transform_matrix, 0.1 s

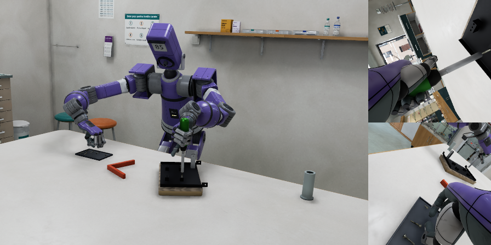R 578 -186 792, 1 6 -100, 8 100 6, 4, tips 18 33 107, 18 61 108, 6 44 74, -10 40 66. L 807 355 942, 60 74 -32, -75 65 9, 0, tips 65 -95 79, 21 -30 72, 5 -28 60, -11 -25 55. Base. Camera 2004 725 1324, -92 -31 -23, -33 94 4
right matrix: -0.997 0.076 0.006 0.578 0.076 0.995 0.060 -0.186 -0.002 0.061 -0.998 0.792; gripper: 0.004; thumb: 0.018 0.033 0.107; index: 0.018 0.061 0.108; middle: 0.006 0.044 0.074; ring: -0.010 0.040 0.066
left matrix: -0.276 -0.755 0.595 0.807 -0.185 0.649 0.738 0.355 -0.943 0.093 -0.319 0.942; gripper: 0.000; thumb: 0.065 -0.095 0.079; index: 0.021 -0.030 0.072; middle: 0.005 -0.028 0.060; ring: -0.011 -0.025 0.055
base: 0.000 0.000 0.000

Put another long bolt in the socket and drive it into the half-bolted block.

right thumb: 0.018 0.034 0.107
left matrix: -0.278 -0.755 0.595 0.807 -0.189 0.650 0.736 0.354 -0.942 0.093 -0.323 0.942; thumb: 0.065 -0.095 0.080; index: 0.022 -0.031 0.066; middle: 0.005 -0.032 0.059; ring: -0.011 -0.029 0.051
